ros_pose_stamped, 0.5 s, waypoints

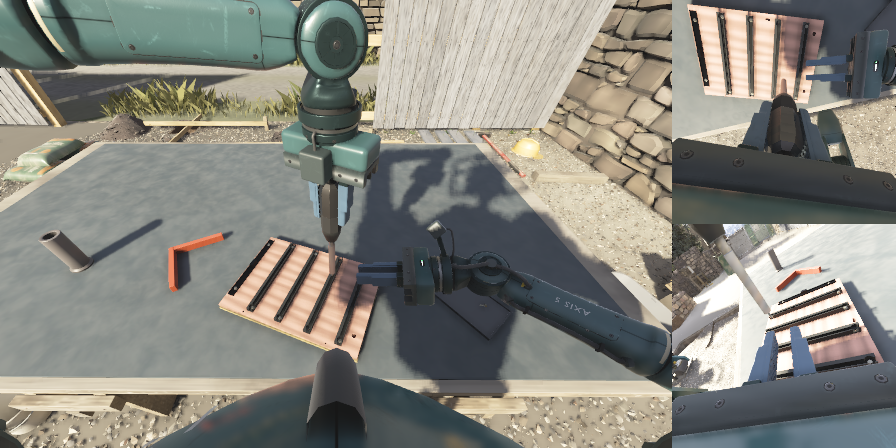R 400 -53 112, 16 96 -22, 95 -21 -24, 16. L 398 7 270, 0 0 -100, -47 -88 0, 30. Base. Head 0 43. Camera 112 0 510, 73 0 -68, 0 -100 0
right_pose: {position: {x: 0.4001, y: -0.0532, z: 0.1115}, orientation: {x: -0.652, y: -0.429, z: -0.423, w: 0.461}}
right_gripper: {position: 0.0163}
left_pose: {position: {x: 0.3976, y: 0.0069, z: 0.2696}, orientation: {x: 0.970, y: -0.242, z: 0.003, w: 0.001}}
left_gripper: {position: 0.0297}
base: {forward: 0.0000, left: 0.0000, turn_left: 0.000}
head: {pan: 0.002, tilt: 0.749}

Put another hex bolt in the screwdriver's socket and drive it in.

right_pose: {position: {x: 0.3995, y: -0.1035, z: 0.1006}, orientation: {x: -0.820, y: -0.253, z: -0.230, w: 0.459}}
left_pose: {position: {x: 0.3419, y: 0.0479, z: 0.2119}, orientation: {x: 0.970, y: -0.242, z: 0.002, w: 0.001}}
left_gripper: {position: 0.0000}
head: {pan: 0.000, tilt: 0.749}
